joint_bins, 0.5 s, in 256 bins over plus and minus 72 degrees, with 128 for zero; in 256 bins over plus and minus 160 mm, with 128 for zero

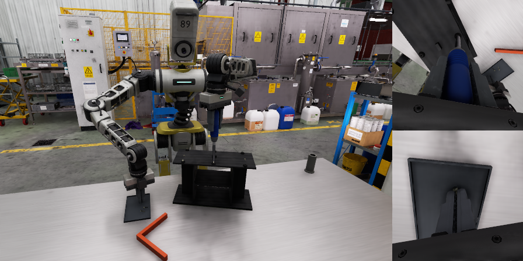R joints 66 43 -97 83 74 -65 26, 460 -244 15, 0 0 -100, -32 95 0, 2. L joints 105 6 -96 54 106 -95 78, 541 34 339, -2 0 -100, 50 -86 -1, 29. Torso joints 450. Base. Camera 1197 -186 570, -92 21 -34, 22 97 1

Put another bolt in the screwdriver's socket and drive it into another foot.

127 128 128 127 128 129 128 0 128 128 126 128 129 129 128 1 130 128 128 128
